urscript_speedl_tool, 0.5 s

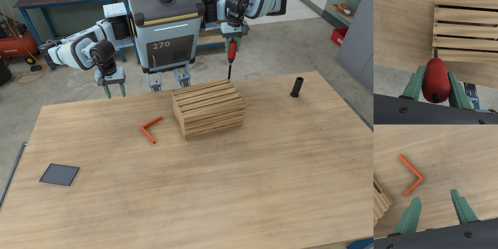R -337 664 818, 0 100 0, -99 0 -15, 52. L 184 584 1020, -1 100 0, -99 0 -14, 37. Base. Camera 931, -3 73 69, 100 4 0

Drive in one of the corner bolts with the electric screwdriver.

speedl(in_tool([0.000, 0.000, 0.000, 0.00, 0.00, 0.00]), a=5) # right
rq_move(135) # right
speedl(in_tool([-0.014, -0.004, 0.015, -0.01, 0.02, 0.00]), a=5) # left
rq_move(192) # left
set_base([0.000, 0.000, 0.000])
